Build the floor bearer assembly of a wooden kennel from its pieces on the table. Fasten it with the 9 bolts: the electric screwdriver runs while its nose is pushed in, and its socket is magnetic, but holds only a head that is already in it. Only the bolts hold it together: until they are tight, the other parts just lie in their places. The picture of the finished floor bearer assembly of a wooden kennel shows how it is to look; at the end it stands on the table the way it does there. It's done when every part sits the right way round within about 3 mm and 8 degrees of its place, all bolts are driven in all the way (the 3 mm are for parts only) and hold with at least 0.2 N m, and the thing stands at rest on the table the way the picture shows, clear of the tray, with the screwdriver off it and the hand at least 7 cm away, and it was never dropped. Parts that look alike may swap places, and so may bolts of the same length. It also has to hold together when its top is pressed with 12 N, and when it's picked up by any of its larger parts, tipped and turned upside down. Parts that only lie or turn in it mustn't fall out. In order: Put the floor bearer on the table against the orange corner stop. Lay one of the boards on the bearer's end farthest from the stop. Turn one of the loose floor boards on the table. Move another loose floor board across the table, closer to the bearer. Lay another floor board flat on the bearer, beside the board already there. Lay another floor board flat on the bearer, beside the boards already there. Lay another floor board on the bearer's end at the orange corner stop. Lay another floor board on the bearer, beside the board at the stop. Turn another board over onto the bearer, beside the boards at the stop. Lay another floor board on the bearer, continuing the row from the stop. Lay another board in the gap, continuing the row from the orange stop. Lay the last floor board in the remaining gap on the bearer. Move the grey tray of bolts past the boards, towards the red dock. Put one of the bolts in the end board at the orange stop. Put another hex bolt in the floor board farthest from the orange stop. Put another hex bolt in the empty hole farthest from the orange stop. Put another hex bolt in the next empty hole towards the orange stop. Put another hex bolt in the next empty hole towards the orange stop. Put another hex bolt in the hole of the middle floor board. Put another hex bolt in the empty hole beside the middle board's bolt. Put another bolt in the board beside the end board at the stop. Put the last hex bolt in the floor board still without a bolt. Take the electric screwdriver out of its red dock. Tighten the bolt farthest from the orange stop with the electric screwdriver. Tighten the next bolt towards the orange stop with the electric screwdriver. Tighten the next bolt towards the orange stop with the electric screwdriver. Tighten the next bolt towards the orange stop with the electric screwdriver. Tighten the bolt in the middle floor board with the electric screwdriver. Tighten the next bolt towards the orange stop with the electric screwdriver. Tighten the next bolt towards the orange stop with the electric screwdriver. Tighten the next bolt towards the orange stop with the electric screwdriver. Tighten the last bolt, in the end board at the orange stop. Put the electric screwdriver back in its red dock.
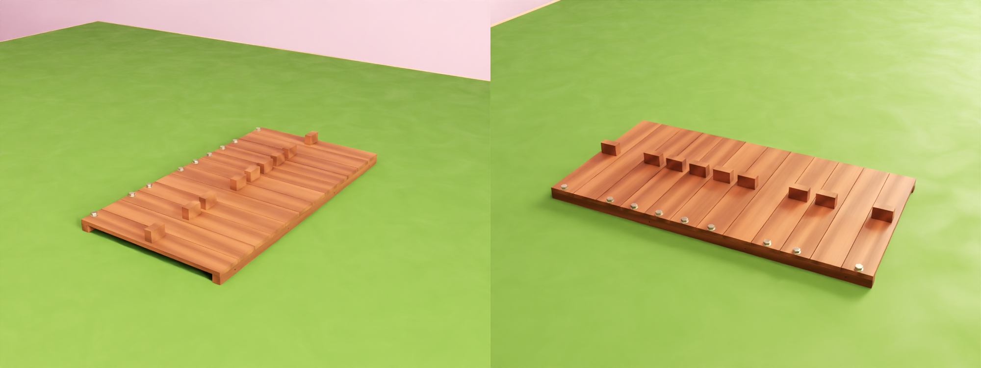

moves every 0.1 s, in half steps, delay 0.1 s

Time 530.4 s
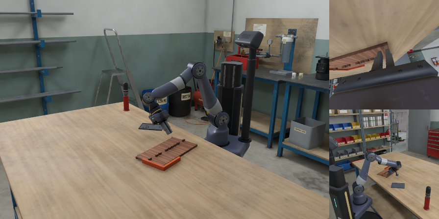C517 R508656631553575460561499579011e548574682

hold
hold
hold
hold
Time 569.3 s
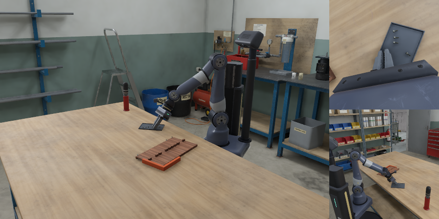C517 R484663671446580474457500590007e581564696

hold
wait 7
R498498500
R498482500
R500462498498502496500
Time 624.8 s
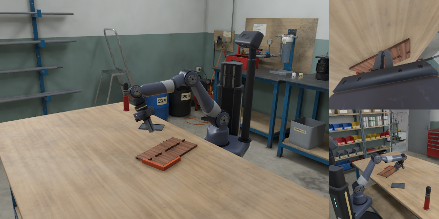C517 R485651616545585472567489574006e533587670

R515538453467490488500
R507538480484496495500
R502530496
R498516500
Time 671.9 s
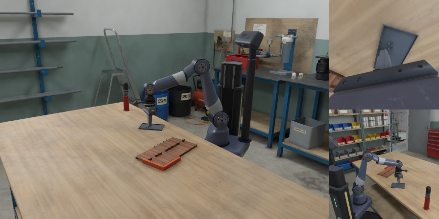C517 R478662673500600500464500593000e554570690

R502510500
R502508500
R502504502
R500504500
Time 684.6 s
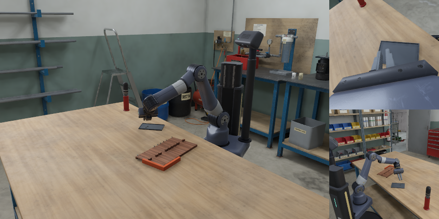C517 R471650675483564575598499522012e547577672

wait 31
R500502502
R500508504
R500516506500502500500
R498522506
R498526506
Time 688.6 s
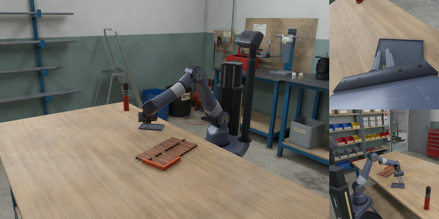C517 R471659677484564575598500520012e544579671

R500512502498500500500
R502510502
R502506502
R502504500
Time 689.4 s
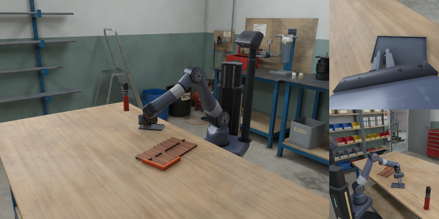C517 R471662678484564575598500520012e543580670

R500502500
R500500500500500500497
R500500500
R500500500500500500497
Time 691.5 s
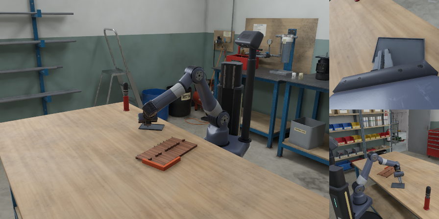C517 R471656676486566573598499519006e545578671

R501456420467502482500
R502476402463500478500
R501496392458498477500
R500506384454498477500
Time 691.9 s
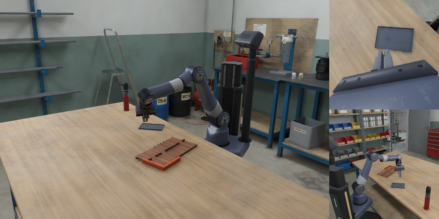C517 R471648657498584554598490520006e542581669

R500506382451496479500
R500504382449492479500
R503502386447488481500
R505502385447486483500
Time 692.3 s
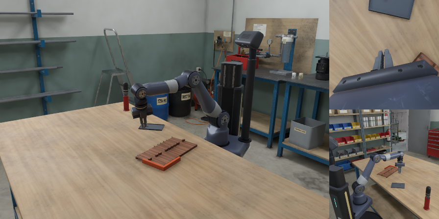C517 R471649631511597520594483530006e536587664

R504498383447486485500
R502498382447484485500
R503502388449484487500
R503512396453484491500
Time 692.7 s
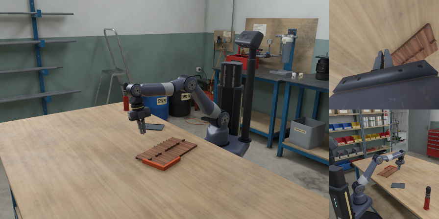C517 R472648605521596484588488547006e530594660

R505528416460486495500
R504542440468490496500
R500546468482494497500
R497538490
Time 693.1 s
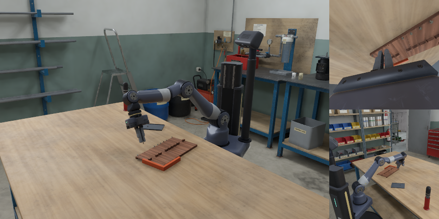C517 R473655589528588462582499557006e527599658

R498522500
hold
hold
hold
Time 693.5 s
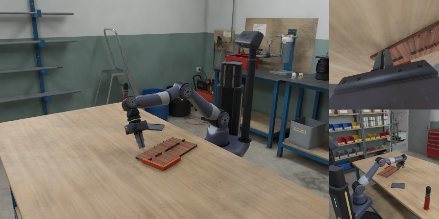C517 R472659588528588461582499557006e526600657

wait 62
R504498498
R508500493
R511500491
R509502491
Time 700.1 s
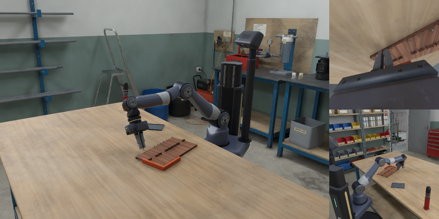C517 R473659587528588461582499557006e527600657

R508502493
R506504494
R504502496498500500500
R504502498
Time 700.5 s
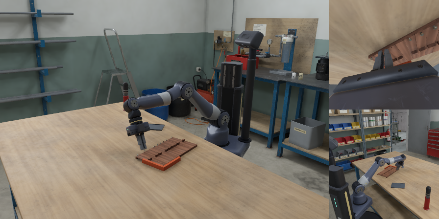C517 R474660585528587460582499557006e528600656

hold
R502500498
R502500498
R502500500
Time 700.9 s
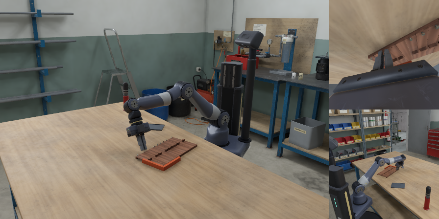C517 R475661585528587460582499557006e528600656

R502500502
hold
R502500500
hold
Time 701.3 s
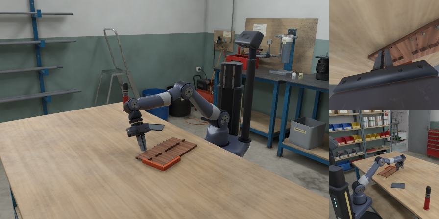C517 R475661585528587460582499557006e528600656

R502500500
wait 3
R500500502
hold
R502502502
R502504502
hold
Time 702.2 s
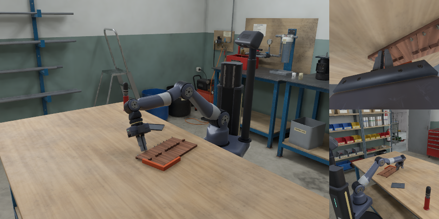C517 R475661585528587460582500557006e528600656

R502506502
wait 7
R502504502
R500500502
R500496504
hold
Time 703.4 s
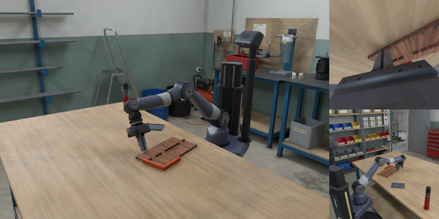C517 R475661585528587460582499557006e528600656

R500496502
R500498500
hold
hold
R500500502
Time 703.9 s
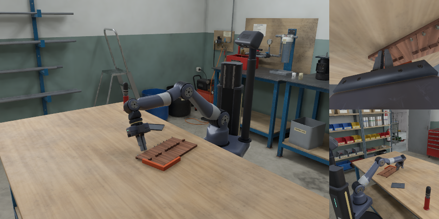C517 R475661585528587460582499557006e528600656

hold
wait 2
R502500502
hold
R500500502
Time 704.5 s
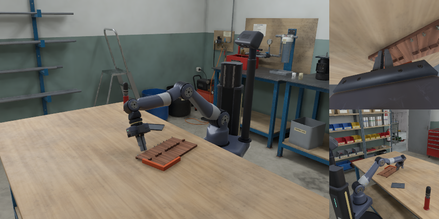C517 R474661585528587460582499557006e528600656

R500500502
hold
R502500500
hold
R502500500
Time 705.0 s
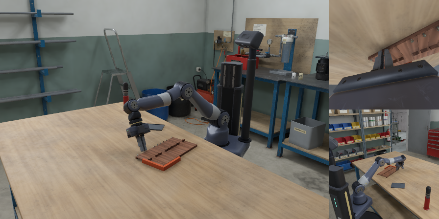C517 R474662585528587460582499557006e528600656

hold
hold
hold
hold
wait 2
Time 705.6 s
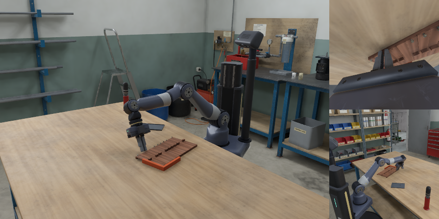C517 R474662585528587460582499557006e528600656

hold
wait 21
R502500500
hold
R500500502500500500505
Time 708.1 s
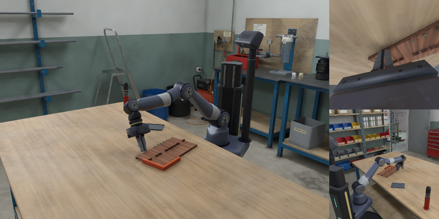C517 R474662585528587460582499557006e528600656

R500500502
hold
hold
hold
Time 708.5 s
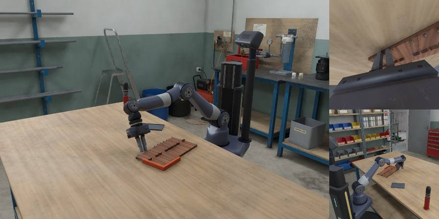C517 R474662585528587460582499557011e527600656

R500494502
R500490502
R500484502
R498480502
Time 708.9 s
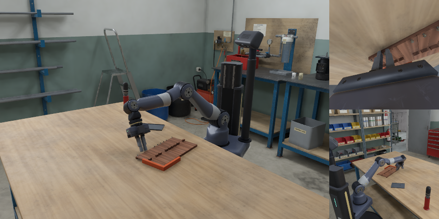C517 R474661585528587460582499557011e527600656

R496478502
R496480502
R496484502
R498488504
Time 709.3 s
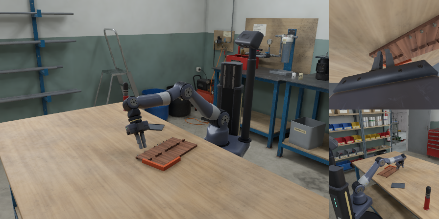C517 R473657585528587460582499557011e527601656

R500494502
hold
hold
hold
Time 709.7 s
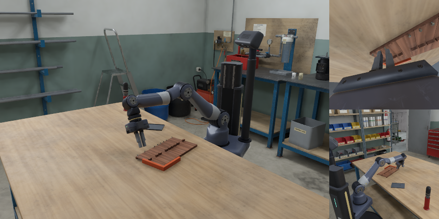C517 R473656585528587460582499557011e527601656

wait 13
R502496502
R503482508
R503466516502502502500
R503462542514506503500
R503472570526510504500
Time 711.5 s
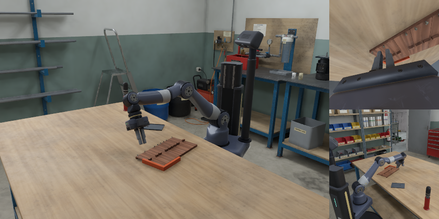C517 R473651590527589464583498555011e529597658

R500484594537512508500
R501494606543514509500
R503498612547516509500
R505500612549516511500
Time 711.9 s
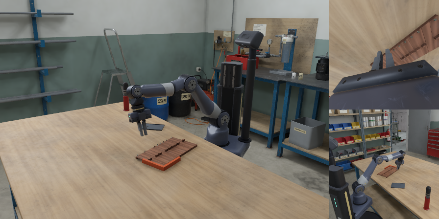C517 R473649612518598490589488543011e535589663

R503500610551516515500
R501500612553514517500
R499500612553512517500
R497498612551510519500
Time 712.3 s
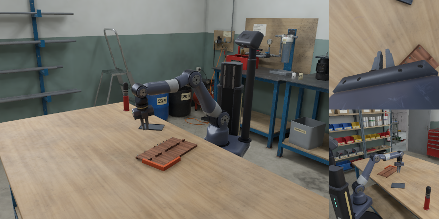C517 R474649636508596526595485528011e540583666

R498496616551510521500
R498494616549508521500
R499492610545504521500
R501494602541502519500
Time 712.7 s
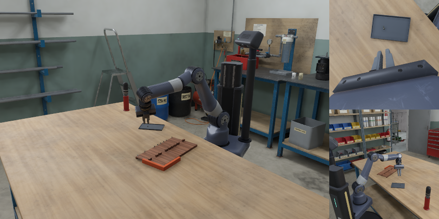C517 R473648661497581558598491518011e545579670

R502498592535502518500
R501502582529500514500
R502510556521498509500
R504514532512498507500
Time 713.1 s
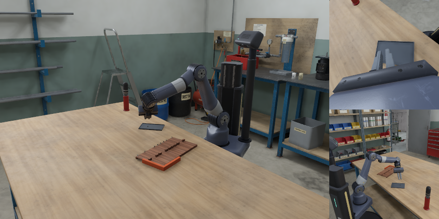C517 R473649678489567574599498516011e547577673

R503510514506500504500
hold
hold
hold
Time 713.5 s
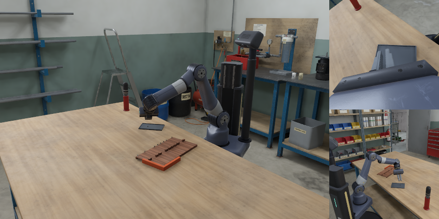C517 R474651679488564576599499516011e547577673

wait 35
R502502502
R502508502
R500516502500500502500
R498522504
R498524504
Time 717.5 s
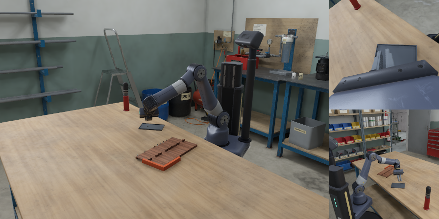C517 R474653679488564576599500516011e546577673

R500526504
R500524504
R500520504500500502500
R502514504
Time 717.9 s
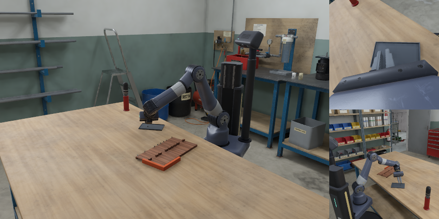C517 R473659680488564576599500516011e544579672

R502510502
R500506502
R500506500
R502504500
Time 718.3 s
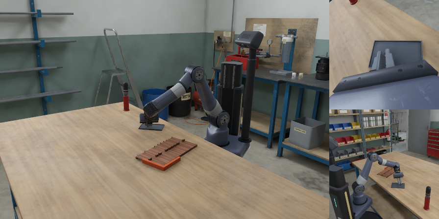C517 R473661681487564576599501516011e544579672

R502504500
R502504500
R500504502
R500504502
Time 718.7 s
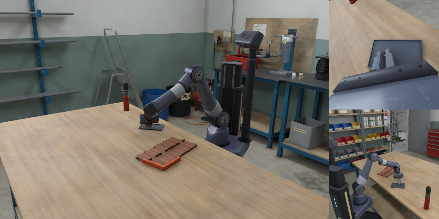C517 R474662680487564576599501516011e544579672

hold
hold
R500500500500500500497
hold
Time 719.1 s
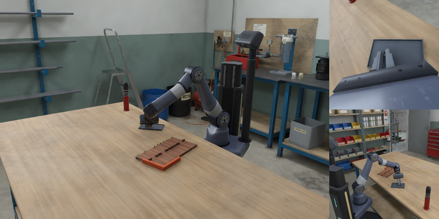C517 R473663681487564576599501516011e543579671

hold
R502498502498500500497
hold
R500500502500500500500
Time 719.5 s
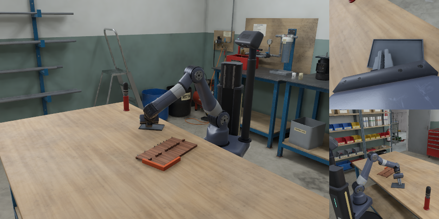C517 R474663681487564575599501516006e544579672

R500500500
hold
hold
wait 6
R500490500
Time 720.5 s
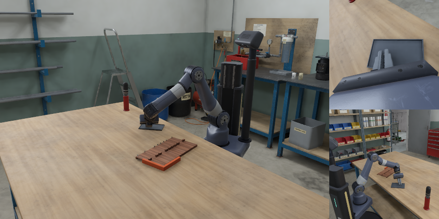C517 R474663681487564576599501516006e543579672

R500472500
R501452490494500496500
R502440468483502489500
R504444444473502484500
